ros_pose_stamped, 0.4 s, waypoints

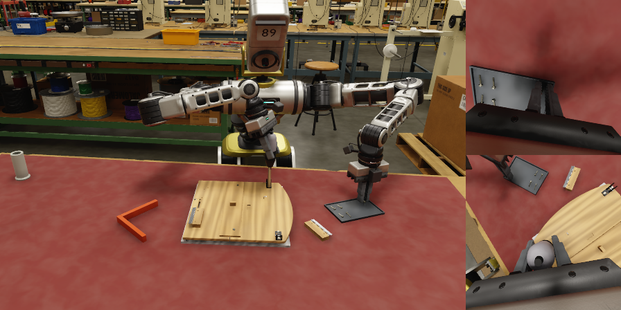R 350 11 145, 21 37 -90, 87 -50 0, 33. L 405 293 15, 0 1 -100, -29 96 1, 9. Base. Camera 1408 -137 628, -91 2 -42, 2 100 0
right_pose: {position: {x: 0.3499, y: 0.0108, z: 0.1453}, orientation: {x: -0.844, y: -0.489, z: -0.191, w: 0.111}}
right_gripper: {position: 0.0328}
left_pose: {position: {x: 0.4054, y: 0.2927, z: 0.0151}, orientation: {x: 0.146, y: -0.989, z: -0.003, w: 0.001}}
left_gripper: {position: 0.0092}
base: {forward: 0.0000, left: 0.0000, turn_left: 0.000}

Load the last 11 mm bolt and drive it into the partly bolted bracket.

right_pose: {position: {x: 0.3500, y: 0.0107, z: 0.1396}, orientation: {x: -0.845, y: -0.488, z: -0.189, w: 0.113}}
right_gripper: {position: 0.0235}
left_pose: {position: {x: 0.4060, y: 0.2926, z: 0.0148}, orientation: {x: 0.145, y: -0.989, z: 0.001, w: -0.001}}
left_gripper: {position: 0.0061}
base: {forward: -0.0001, left: 0.0000, turn_left: 0.000}
